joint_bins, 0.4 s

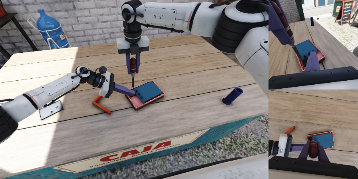R joints 99 12 -104 56 -76 84 43, 590 -98 183, 1 0 -100, 0 -100 0, 30. L joints 65 17 -81 58 -54 56 -82, 526 -78 83, -13 -83 -55, -99 15 0, 0. Torso joints 355. Base. Camera 147 -16 560, 64 -13 -76, -20 -98 0

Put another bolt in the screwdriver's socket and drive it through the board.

128 129 128 128 127 127 127 1 128 119 124 118 125 128 128 0 128 128 128 128
